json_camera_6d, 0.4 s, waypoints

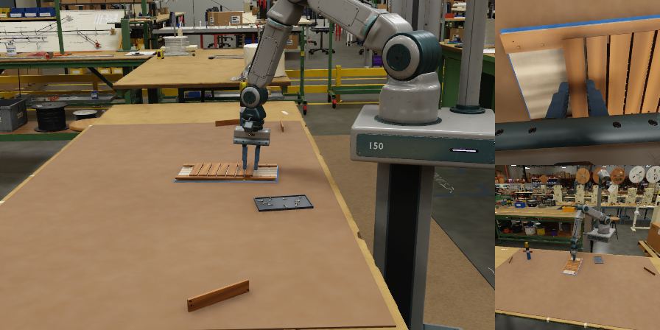R 9 2 1812, -5 96 29, -100 -7 5, 24. Base. Camera 547, -2 -96 -28
{"arm": {"position": [0.009, 0.002, 1.812], "rotation": [-0.073, 0.287, -0.955, -0.996, -0.071, 0.054], "gripper": 0.024}, "base": [0.000, 0.000, 0.000]}

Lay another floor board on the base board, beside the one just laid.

{"arm": {"position": [0.009, 0.002, 1.812], "rotation": [-0.073, 0.280, -0.957, -0.996, -0.069, 0.056], "gripper": 0.039}, "base": [0.000, 0.000, 0.000]}
